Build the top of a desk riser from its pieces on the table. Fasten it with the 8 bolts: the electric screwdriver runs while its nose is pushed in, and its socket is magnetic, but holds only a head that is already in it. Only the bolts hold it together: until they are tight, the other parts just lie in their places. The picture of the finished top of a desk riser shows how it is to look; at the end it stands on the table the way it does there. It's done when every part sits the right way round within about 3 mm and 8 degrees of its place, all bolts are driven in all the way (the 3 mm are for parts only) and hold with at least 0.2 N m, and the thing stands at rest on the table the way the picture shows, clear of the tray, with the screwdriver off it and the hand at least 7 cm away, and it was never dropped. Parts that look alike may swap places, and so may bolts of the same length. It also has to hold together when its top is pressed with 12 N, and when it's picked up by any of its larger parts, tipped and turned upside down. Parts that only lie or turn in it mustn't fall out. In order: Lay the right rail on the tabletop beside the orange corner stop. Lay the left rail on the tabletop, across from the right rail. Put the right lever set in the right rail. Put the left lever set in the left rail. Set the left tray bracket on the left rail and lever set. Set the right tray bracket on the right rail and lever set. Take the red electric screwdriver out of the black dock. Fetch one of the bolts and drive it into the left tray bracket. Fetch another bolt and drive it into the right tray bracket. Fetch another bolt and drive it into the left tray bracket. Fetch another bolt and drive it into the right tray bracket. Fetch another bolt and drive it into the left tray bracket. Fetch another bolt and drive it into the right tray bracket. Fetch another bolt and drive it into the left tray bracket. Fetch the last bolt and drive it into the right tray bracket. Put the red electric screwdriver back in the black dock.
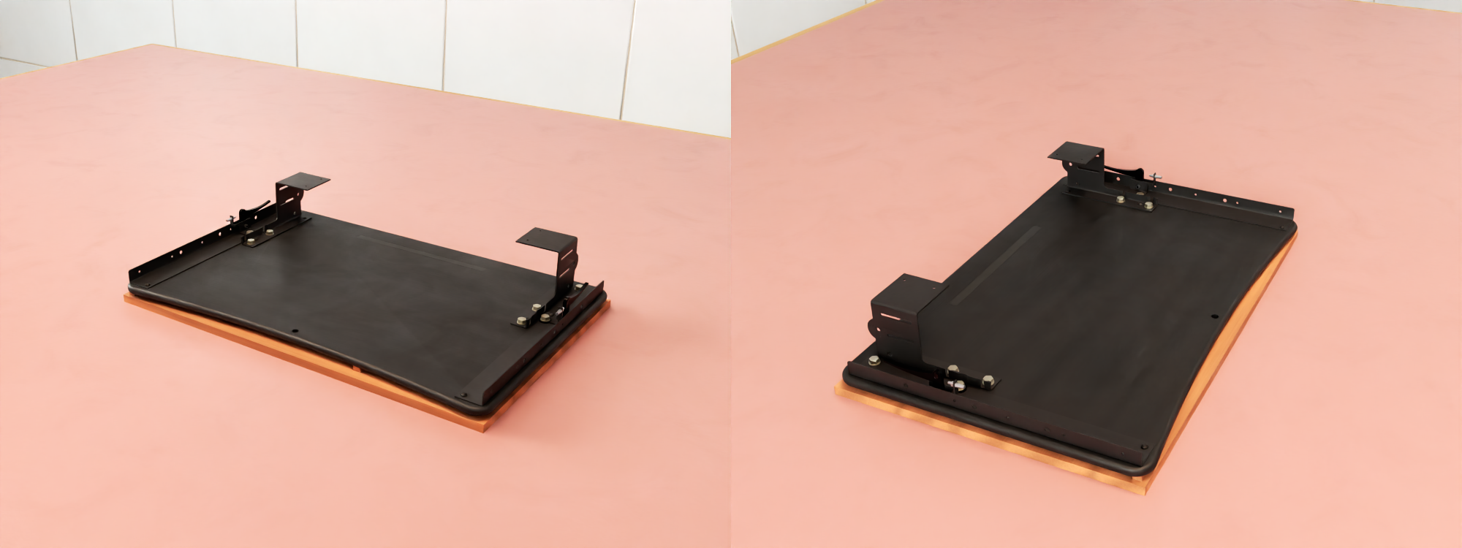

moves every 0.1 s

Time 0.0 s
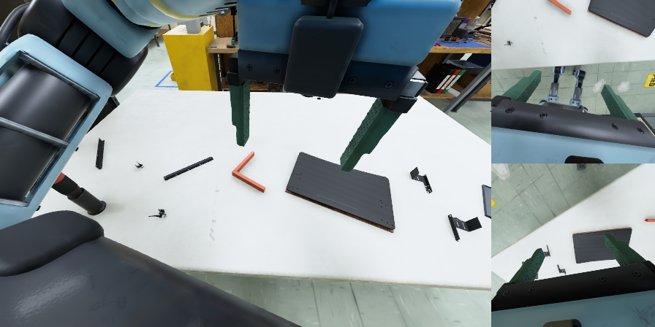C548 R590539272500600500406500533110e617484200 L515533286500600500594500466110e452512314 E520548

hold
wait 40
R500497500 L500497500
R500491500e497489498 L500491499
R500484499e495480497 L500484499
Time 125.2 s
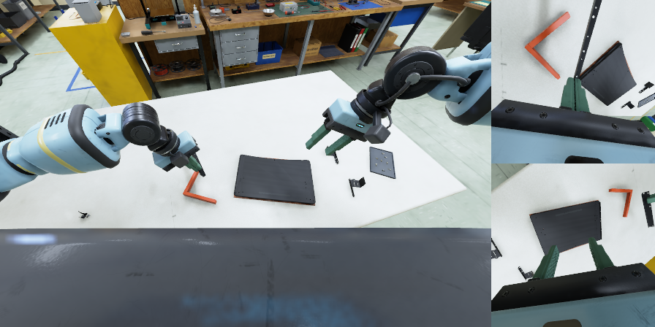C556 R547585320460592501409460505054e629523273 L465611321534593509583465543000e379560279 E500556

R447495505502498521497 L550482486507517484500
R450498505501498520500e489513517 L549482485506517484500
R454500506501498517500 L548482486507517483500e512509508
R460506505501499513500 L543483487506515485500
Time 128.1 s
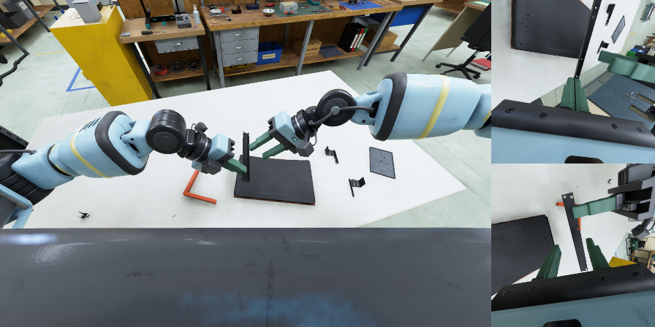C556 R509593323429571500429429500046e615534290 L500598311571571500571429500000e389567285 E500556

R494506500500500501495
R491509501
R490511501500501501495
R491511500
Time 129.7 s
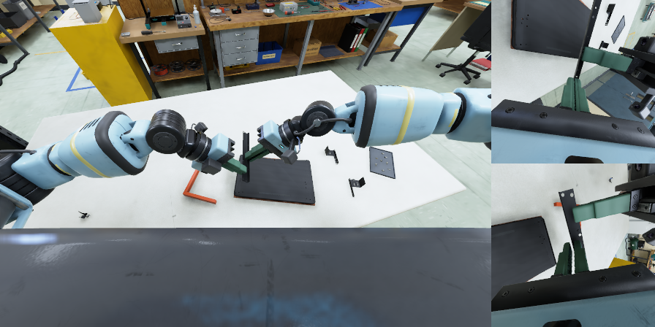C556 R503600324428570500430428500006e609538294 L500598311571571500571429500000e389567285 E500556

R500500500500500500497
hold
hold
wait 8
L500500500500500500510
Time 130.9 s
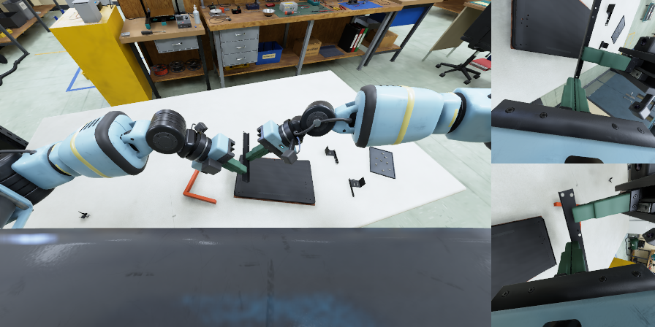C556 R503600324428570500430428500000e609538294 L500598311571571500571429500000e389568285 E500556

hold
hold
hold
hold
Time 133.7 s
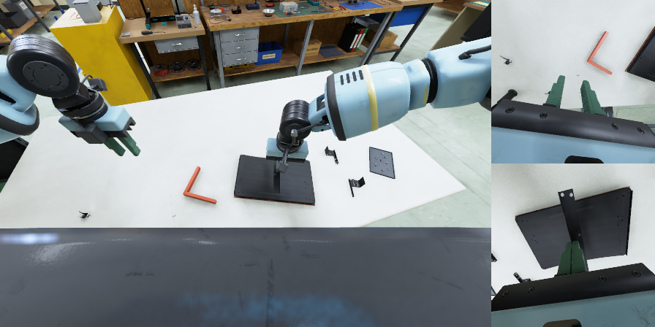C556 R531619324500600501401500510000e591521301 L424586317501600500600499499030e367543267 E500556

hold
hold
hold
hold
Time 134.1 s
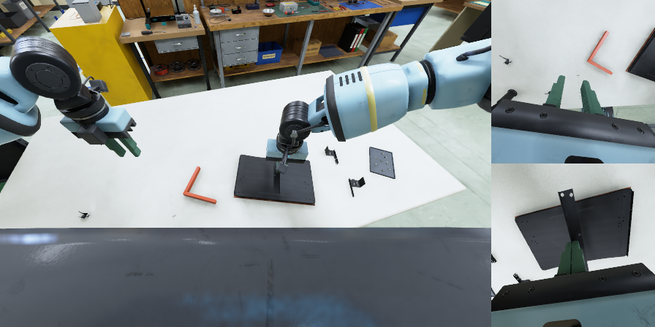C556 R531619324500600500401500510000e591521301 L424586317501600500600499500030e367543267 E500556

hold
hold
hold
hold
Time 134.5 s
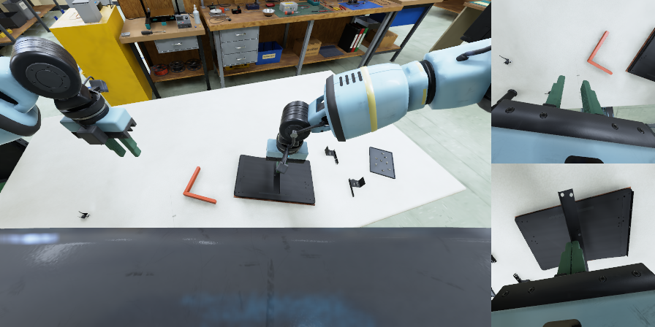C556 R531619324500600500401500510000e591521301 L424586317501600500600499500030e367543267 E500556

hold
hold
hold
hold
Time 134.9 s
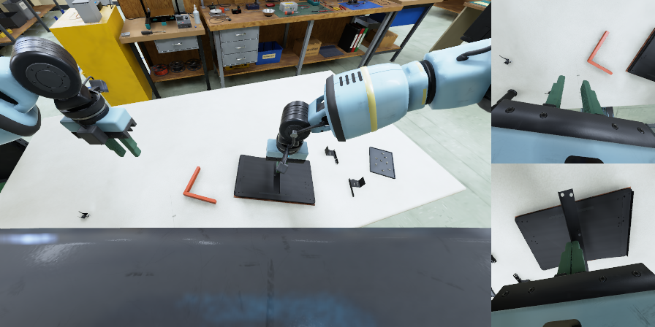C556 R531619324500600500401500510000e591521301 L424586317501600500600499499030e367543267 E500556

hold
hold
hold
hold
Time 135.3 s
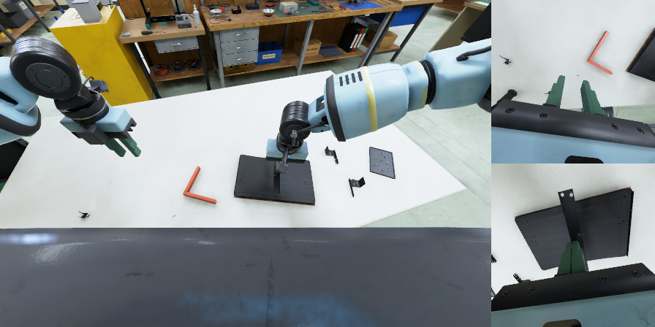C556 R531619324500600500401500510000e591521301 L424586317501600500600499500030e367543267 E500556

hold
R501501500
R505503500e507507499
R511506501e514513498
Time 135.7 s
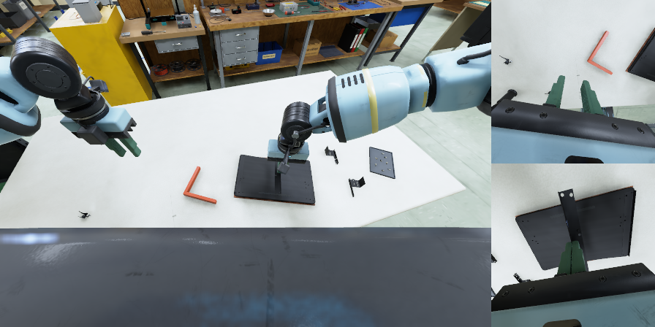C556 R532620324500600500401500510000e592523301 L424586317501600500600499500030e367543267 E500556

R520512503
R528517505e524517493
R535519507e531524489
R540523507
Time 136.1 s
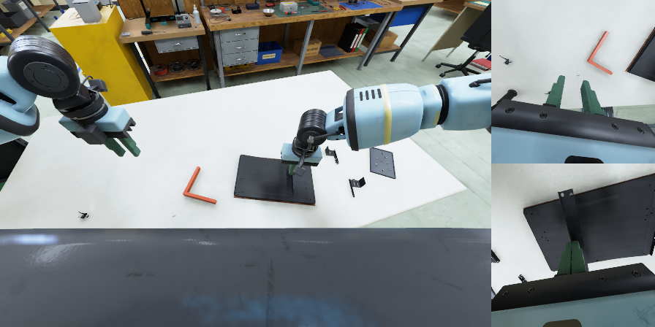C556 R546627326500600500401500510000e602530297 L424586317501600500600499500030e367543267 E500556

R543524507e530523484
R542522507
R538520505
R531517504
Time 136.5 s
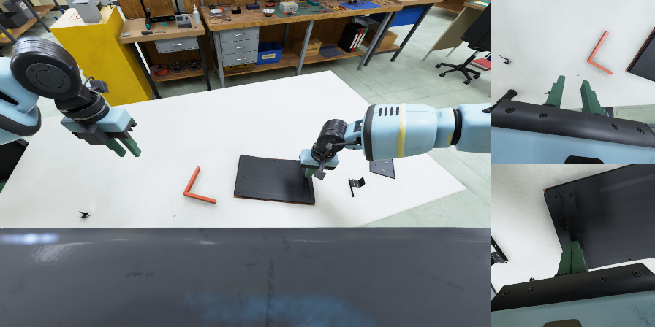C556 R561636329500600500401500510000e613539291 L424586317501600500600499499030e367543267 E500556

R522511503
R513507502
R506503501
hold
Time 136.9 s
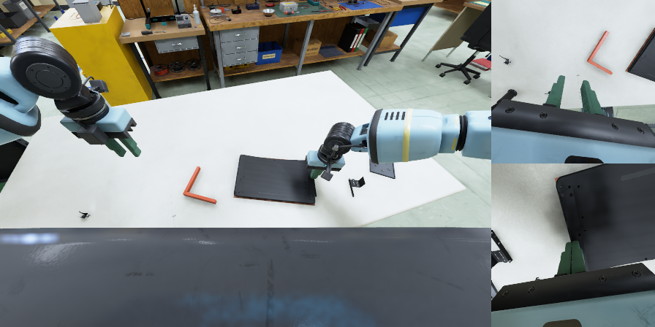C556 R568640330500600500401500510000e617541289 L424586317501600500600499500030e367543267 E500556

hold
hold
hold
hold
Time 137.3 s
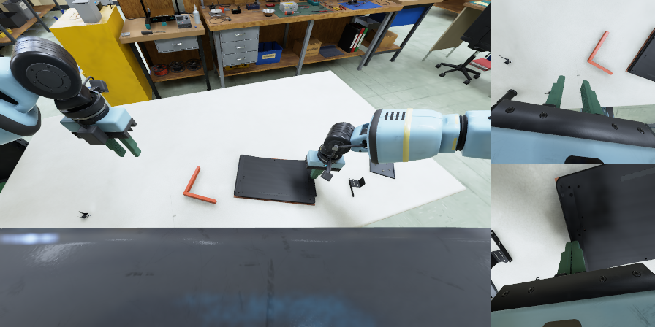C556 R568640330500600500401500510000e617541289 L424586317501600500600499500030e367543267 E500556

hold
hold
hold
hold
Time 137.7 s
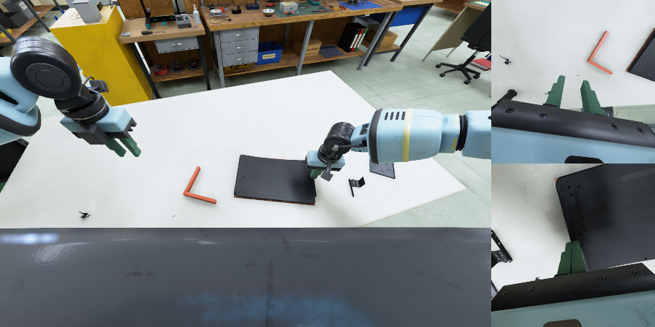C556 R568640330500600500401500510000e617541289 L424586317501600500600499500030e367543267 E500556

hold
hold
hold
hold
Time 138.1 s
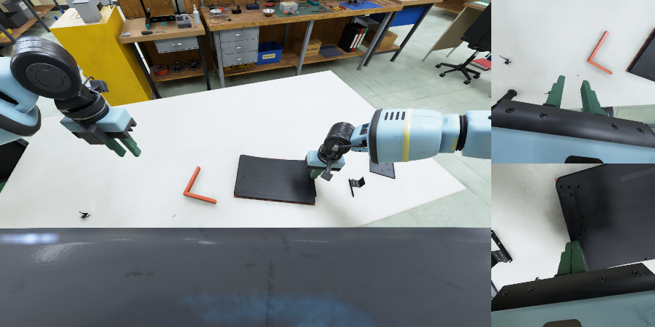C556 R568640330500600500401500510000e616541289 L424586317501600500600499500030e367543267 E500556

hold
hold
hold
R501500499
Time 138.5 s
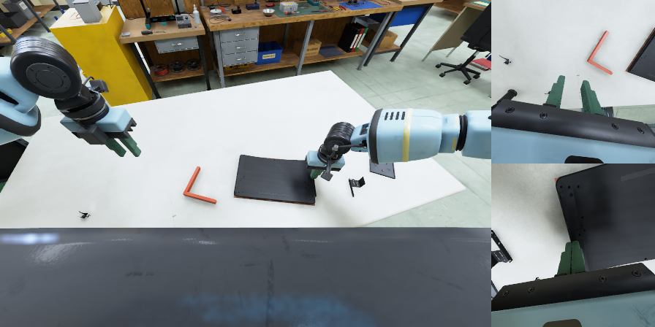C556 R568640330500600500401500510000e617541289 L424586317501600500600499500030e367543267 E500556

R501501498e505506497
R500502496
R500504494500501500500e505508495
R500504496
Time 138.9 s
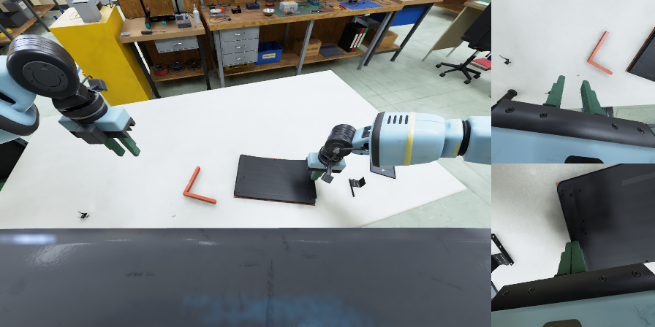C556 R568640328500600500401500511000e618543287 L424586317501600500600499500030e367544267 E500556

R500508496
R499507497
R499504499501500500500
R500503500
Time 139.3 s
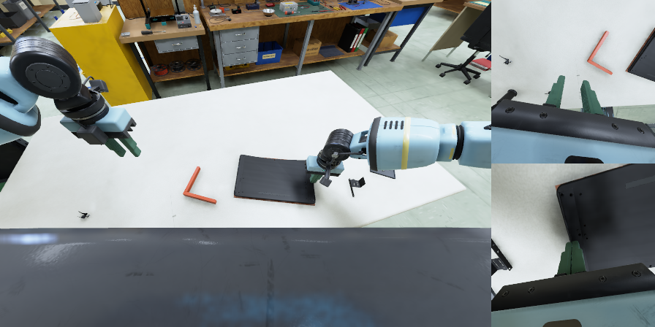C556 R568643327500600501401500511000e618545287 L424586317501600500600499500030e367543267 E500556

R500502501
R500501501
hold
hold
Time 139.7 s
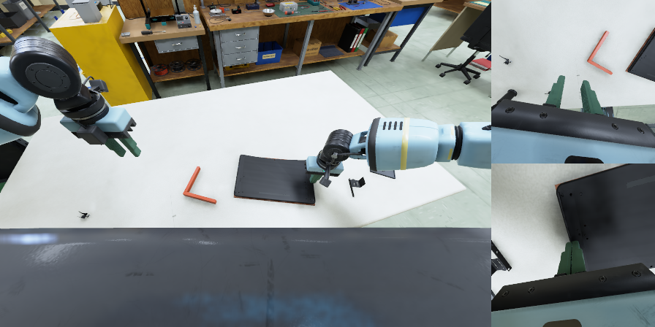C556 R568644327500600501401500511000e618545287 L424586317501600500600499500030e367543267 E500556

hold
hold
hold
hold
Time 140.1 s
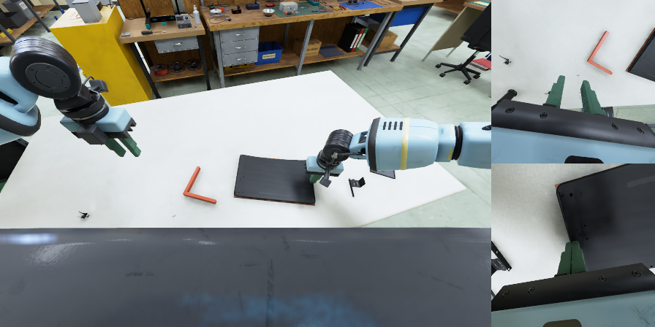C556 R568644327500600501401500511000e618546287 L424586317501600500600499500030e367543267 E500556

hold
hold
R500501500
hold
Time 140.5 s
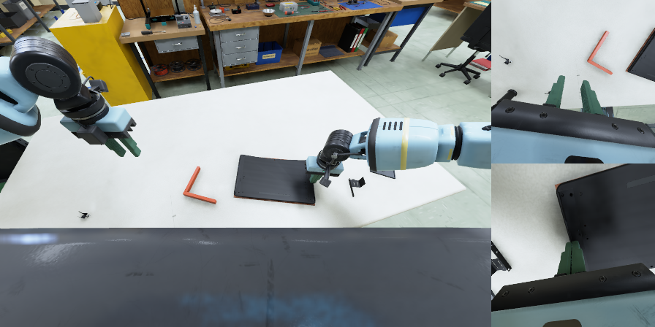C556 R568644327500600501401500511000e618546287 L424586317501600500600499500030e367543267 E500556

R500502500
R500502500
R500502500
R500503500
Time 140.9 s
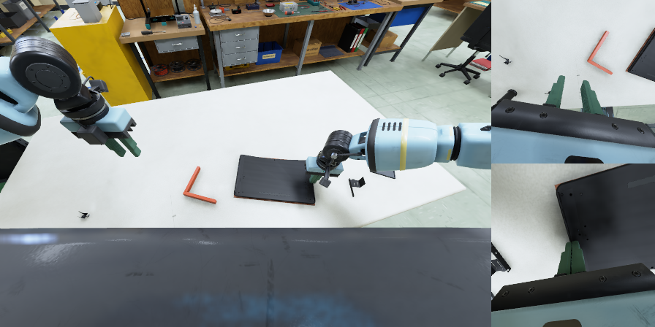C556 R568644327500600501401500511000e618546287 L424586317501600500600499500030e367543267 E500556

hold
hold
hold
hold
R501502499
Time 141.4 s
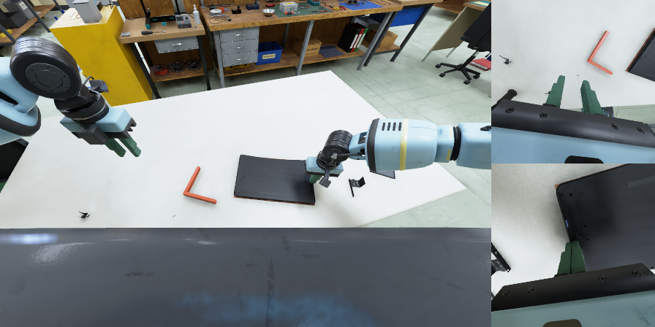C556 R568644327500600501401500511000e618546287 L424586317501600500600499500030e367543267 E500556

hold
hold
R500502500
hold
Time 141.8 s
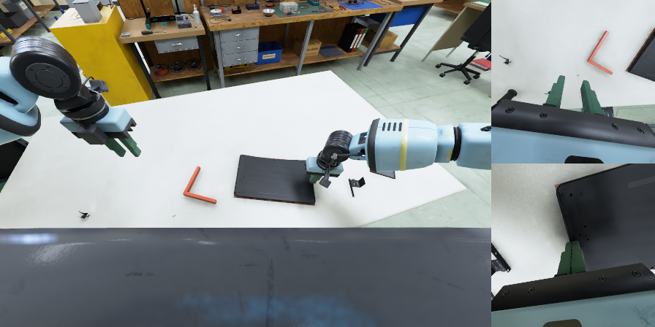C556 R568644327500600501401500511000e618546287 L424586317501600500600499500030e367543267 E500556

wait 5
R501501500
R501500500
hold
R500500500500500500506
hold
R500500500500500500506
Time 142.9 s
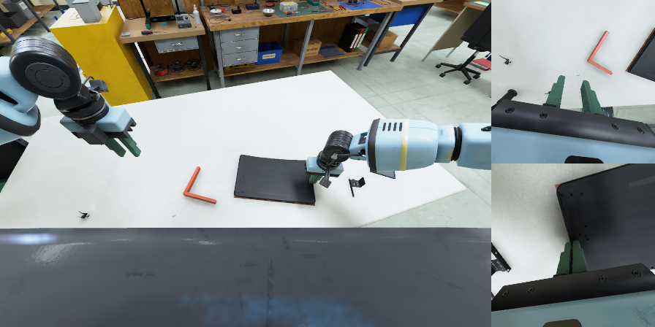C556 R568644327500600501401500511002e618546287 L424586317501600500600499500030e367543267 E500556

hold
R500500500500500500503
hold
hold
R500499500
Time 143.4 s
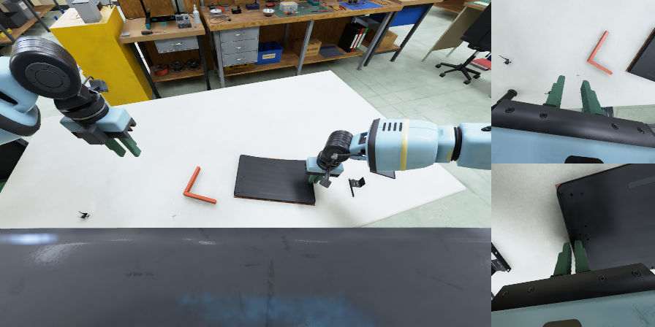C556 R568644327500600501401500511008e618546287 L424586317501600500600499500030e367543267 E500556

R500497500
R500495500
R500493500500500500508
R500488500
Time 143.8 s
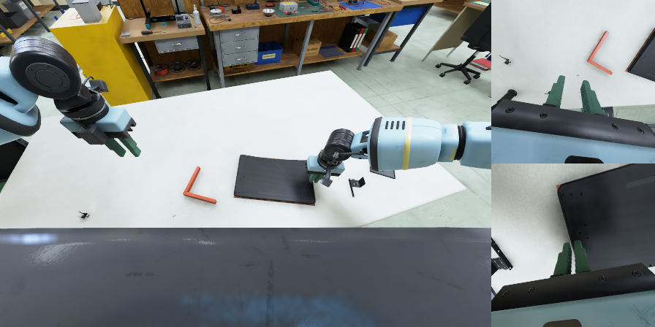C556 R568642327500600501401500511011e619545287 L424586317501600500600499500030e367543267 E500556

R500483500500500500519
R500479500
R500477500500500500512
R500478500
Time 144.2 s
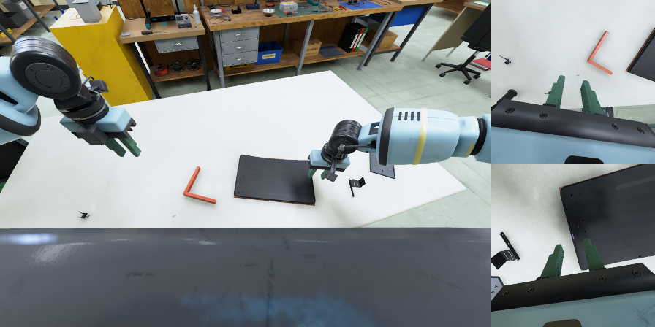C556 R568633327500600501401500511041e621541285 L424586317501600500600499500030e367543267 E500556

R500481500499500500504
R500487500
R500492500
R500496500
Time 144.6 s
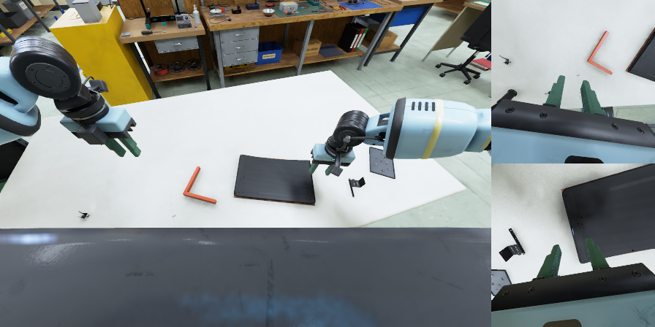C556 R568627327500600501401500511045e622538284 L424586317501600500600499500030e367543267 E500556

hold
hold
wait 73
B499501500
B498504500
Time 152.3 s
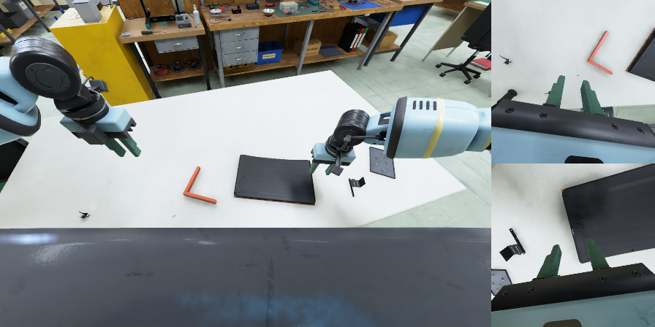C556 R568627327500600501401500511045e622538283 L424586317501600500600499500030e367543267 E500556

B496508500
B495512500
B493516500
B491519500
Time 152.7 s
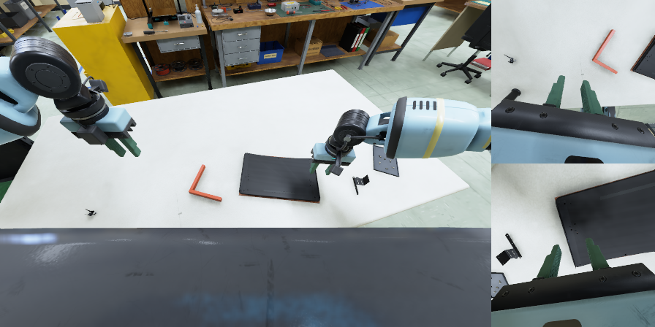C556 R568627327500600501401500511045e623538284 L424586317501600500600499500030e368543267 E500556

B489522500
B488525500
B487528500
B486531500
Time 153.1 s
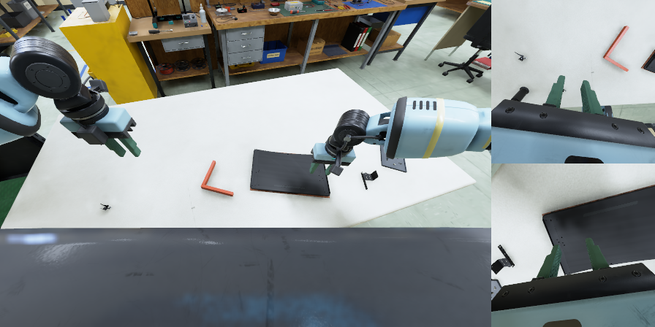C556 R568627327500600501401500511045e624538284 L424586317501600500600499500030e368543268 E500556

B485532500
B484534500
B483536500
B482537500
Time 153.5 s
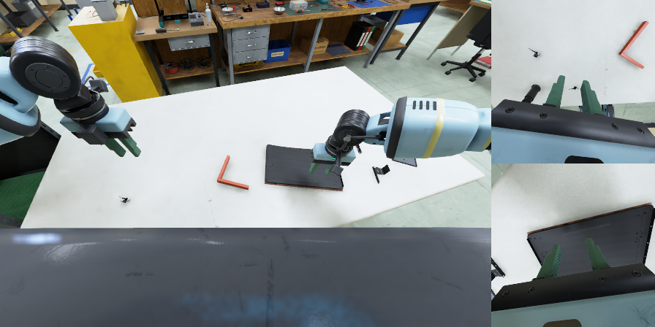C556 R568627327500600501401500511045e624538285 L424586317501600500600499500030e369543268 E500556

B482537500
B482538500
B482538500
B483537500
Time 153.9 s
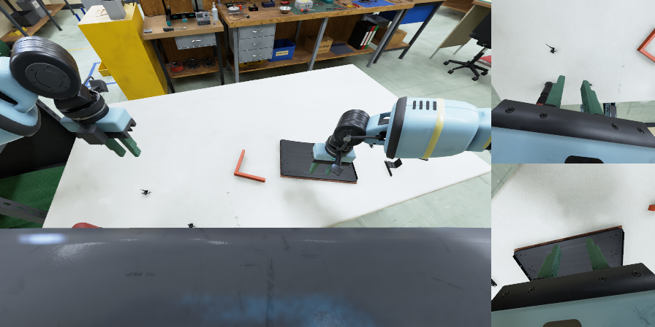C556 R568627327500600501401500511045e624538284 L424586317501600500600499500030e369543268 E500556

B483536500
B483535500
B484534500
B485532500
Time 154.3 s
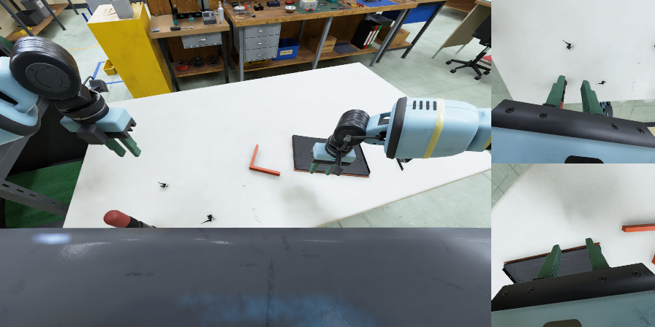C556 R568627327500600501401500511045e624538285 L424586317501600500600499500030e369543268 E500556

B486529500
B488527500
B489524500
B490521500
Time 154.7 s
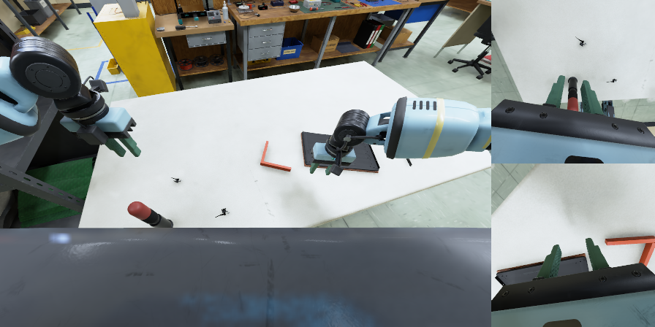C556 R568627327500600501401500511045e624538284 L424586317501600500600499499030e368543267 E500556

B492517500
B493514500
B495511500
B497507500
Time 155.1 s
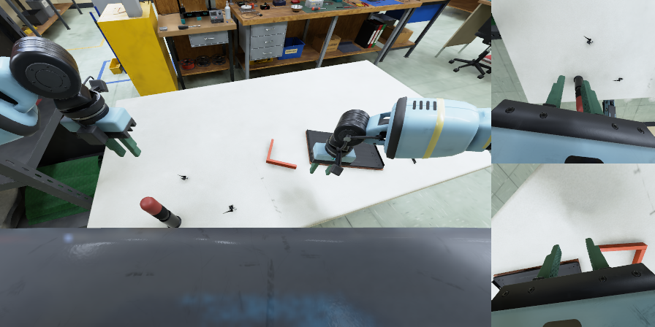C556 R568627327500600501401500511045e623538284 L424586317501600500600499500030e367543267 E500556

hold
hold
hold
hold
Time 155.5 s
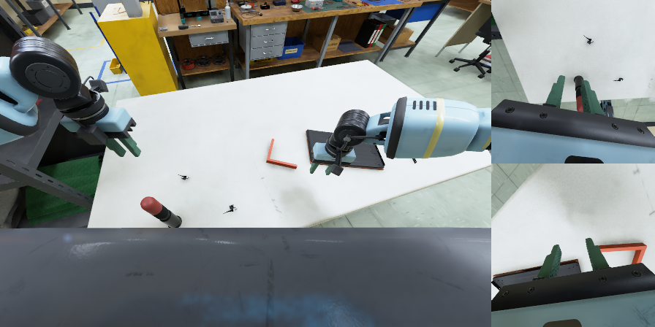C556 R568627327500600501401500511045e622538283 L424586317501600500600499500030e366543267 E500556

hold
hold
hold
hold
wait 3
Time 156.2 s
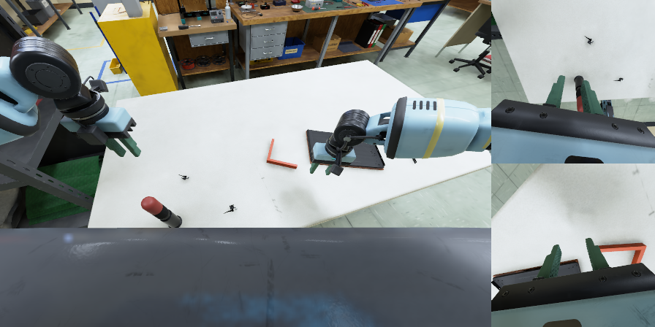C556 R568627327500600501401500511045e622538283 L424586317501600500600499500030e367543267 E500556

hold
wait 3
R500500500500500500504 L500500500500500500505
R501497499 L501503501
R502492497 L502507503500501500500
